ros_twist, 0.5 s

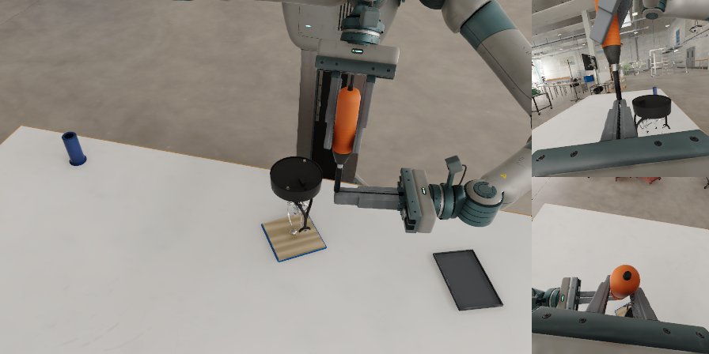R 651 92 1131, 58 0 -82, 0 -100 0, 36. L 637 101 994, 17 -98 0, -98 -17 0, 3. Base. Camera 1274 125 1626, -71 -19 -68, -26 97 -1

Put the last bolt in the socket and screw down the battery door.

right_twist: {linear: {x: 0.000, y: 0.000, z: 0.000}, angular: {x: 0.00, y: 0.00, z: 0.00}}
right_gripper: {position: 0.026}
left_twist: {linear: {x: -0.001, y: 0.003, z: -0.008}, angular: {x: 0.01, y: 0.01, z: 0.00}}
left_gripper: {position: 0.018}
cmd_vel: {linear: {x: 0.000, y: 0.000}, angular: {z: 0.000}}
